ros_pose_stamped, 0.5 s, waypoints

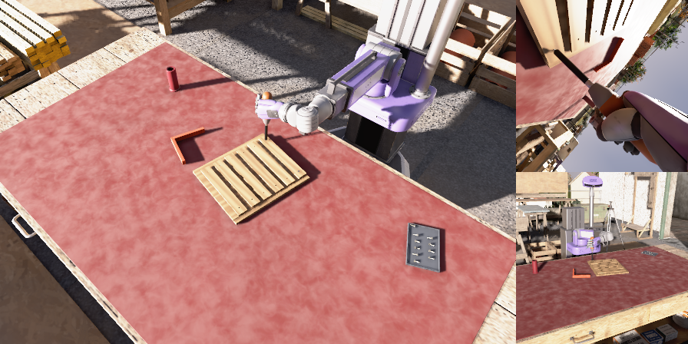R 545 -191 161, -64 -76 -12, 76 -61 -22, 0, tips 36 65 102, 19 31 74, 5 29 74, -8 26 69, -20 27 70. Base. Camera 1391 502 1092, -48 -41 -77, -64 77 0
pose: {position: {x: 0.5445, y: -0.1908, z: 0.1613}, orientation: {x: 0.639, y: 0.391, z: -0.628, w: 0.210}}
gripper: {position: 0.0000}
thumb: {thumb_x: 0.0364, thumb_y: 0.0653, thumb_z: 0.1016}
index: {index_x: 0.0194, index_y: 0.0315, index_z: 0.0735}
middle: {middle_x: 0.0054, middle_y: 0.0293, middle_z: 0.0739}
ring: {ring_x: -0.0083, ring_y: 0.0257, ring_z: 0.0694}
little: {little_x: -0.0202, little_y: 0.0272, little_z: 0.0698}
base: {forward: 0.0000, left: 0.0000, turn_left: 0.000}

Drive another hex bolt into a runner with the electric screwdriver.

pose: {position: {x: 0.5447, y: -0.1908, z: 0.1603}, orientation: {x: 0.635, y: 0.389, z: -0.632, w: 0.211}}
thumb: {thumb_x: 0.0344, thumb_y: 0.0714, thumb_z: 0.0989}
index: {index_x: 0.0204, index_y: 0.0305, index_z: 0.0605}
middle: {middle_x: 0.0058, middle_y: 0.0289, middle_z: 0.0719}
ring: {ring_x: -0.0082, ring_y: 0.0287, ring_z: 0.0507}
little: {little_x: -0.0163, little_y: 0.0271, little_z: 0.0508}
base: {forward: 0.0001, left: 0.0001, turn_left: 0.000}
